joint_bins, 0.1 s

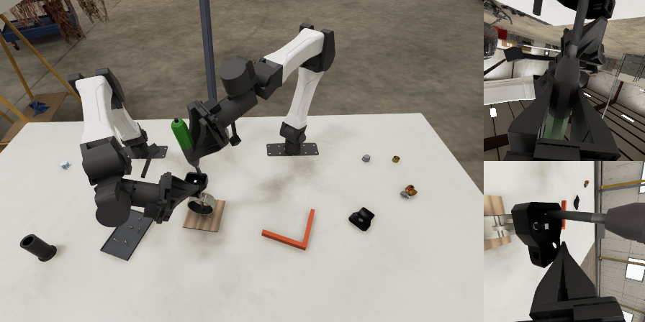R joints 21 23 82 51 31 26, 376 -12 194, -12 88 -47, -7 46 88, 0. L joints 43 -15 110 13 77 -2, 341 -8 283, 53 -79 -29, 82 57 -3, 30. Camera 752 130 717, -66 -3 -75, 0 100 -3

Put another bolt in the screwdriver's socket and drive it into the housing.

128 128 128 128 128 128 0 128 124 134 122 128 128 69
